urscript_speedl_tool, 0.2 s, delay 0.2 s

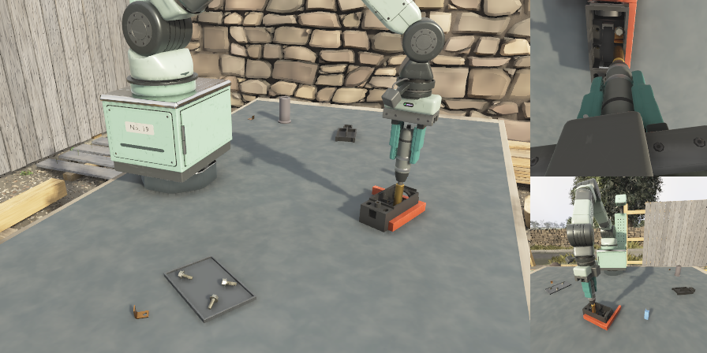R 277 325 857, -2 100 2, 84 3 -54, 30. Camera 476, 0 40 92, 100 1 0

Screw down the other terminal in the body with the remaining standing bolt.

speedl(in_tool([-0.002, -0.001, 0.003, 0.00, 0.00, 0.00]), a=5)
rq_move(200)
